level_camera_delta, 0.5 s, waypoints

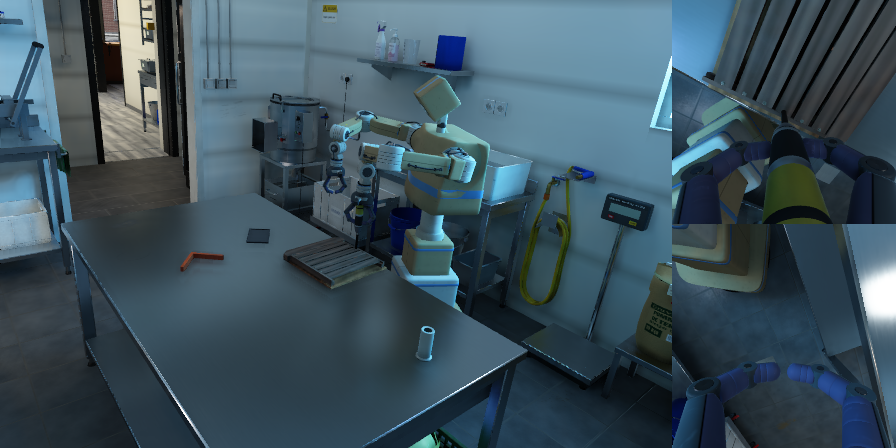R 44 772 2345, -1 100 0, -97 -1 -23, 6, tips 0 -12 130, 0 11 130. L 147 750 1893, -3 100 0, -94 -3 33, 24, tips 0 22 129, 0 -18 128. Base. Camera 894, 3 37 93, 100 -7 0

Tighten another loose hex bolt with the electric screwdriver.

R500500501500500500501t500500500i500500500 L502508500500499500485t500480489i500528483 B500500500
